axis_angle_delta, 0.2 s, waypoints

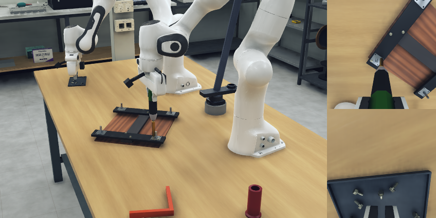R 512 -689 33, 0 0 -100, -36 -93 0, 9. L 379 180 200, 1 0 -100, 0 -100 0, 30. Camera 908 1616 789, -34 -86 -39, -93 38 -1

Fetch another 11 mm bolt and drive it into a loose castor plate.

right position: 0.0 0.0 0.0; gripper: 1.0
left position: -0.1 0.0 -0.4; rotation: -0.57 -0.82 -0.01 0.4; gripper: 0.0
